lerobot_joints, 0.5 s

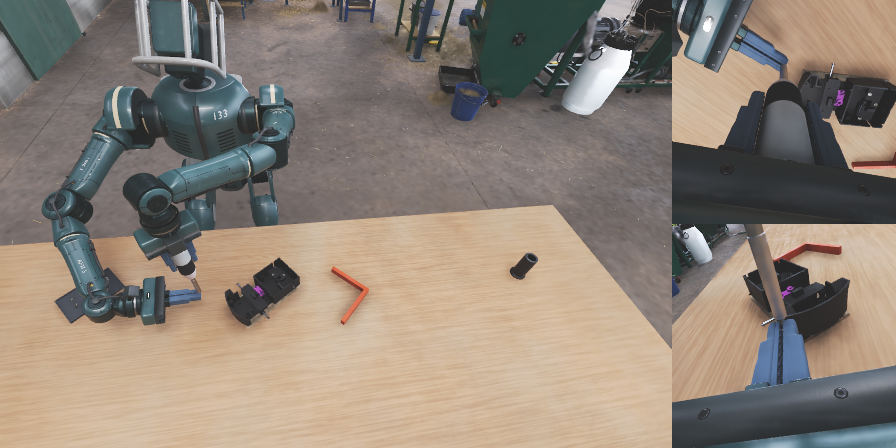R joints 69 26 -83 54 -23 68 -99, 553 -22 84, -15 97 -21, 99 15 0, 2. L joints 105 -1 -88 48 -80 101 -100, 550 -12 238, 0 0 -100, -50 87 0, 37. Torso joints 286. Base. Camera 1007 230 863, -64 15 -75, 16 99 6
{"right_j1.pos": 68.8, "right_j2.pos": 25.7, "right_j3.pos": -82.7, "right_j4.pos": 54.0, "right_j5.pos": -22.7, "right_j6.pos": 68.5, "right_j7.pos": -99.2, "right_grip.pos": 1, "left_j1.pos": 105.4, "left_j2.pos": -1.4, "left_j3.pos": -88.2, "left_j4.pos": 47.9, "left_j5.pos": -79.5, "left_j6.pos": 101.3, "left_j7.pos": -99.6, "left_grip.pos": 33, "t1.pos": 286.4, "forward.pos": 0.0, "left.pos": 0.0, "turn_left.pos": 0.0}

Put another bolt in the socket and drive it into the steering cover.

{"right_j1.pos": 68.8, "right_j2.pos": 25.8, "right_j3.pos": -82.5, "right_j4.pos": 54.1, "right_j5.pos": -22.4, "right_j6.pos": 68.6, "right_j7.pos": -99.2, "right_grip.pos": 0, "left_j1.pos": 106.0, "left_j2.pos": -2.2, "left_j3.pos": -90.2, "left_j4.pos": 46.5, "left_j5.pos": -77.9, "left_j6.pos": 100.6, "left_j7.pos": -47.1, "left_grip.pos": 0, "t1.pos": 286.5, "forward.pos": 0.0, "left.pos": 0.0, "turn_left.pos": 0.0}
